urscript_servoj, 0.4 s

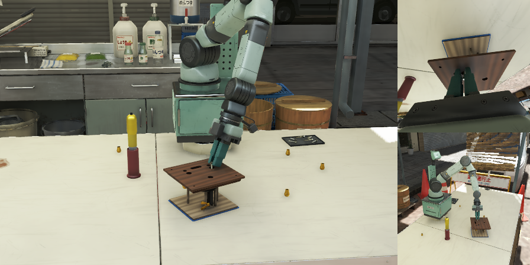R joints -37 48 -32 119 2 12 74, 450 -24 122, 20 -35 -92, 87 50 0, 11. Camera 1838 -210 707, -94 9 -33, 9 100 1
servoj([-0.6525, 0.8423, -0.5593, 2.0745, 0.0333, 0.2008, 1.2978])
rq_move(226)

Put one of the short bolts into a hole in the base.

rq_move(196)
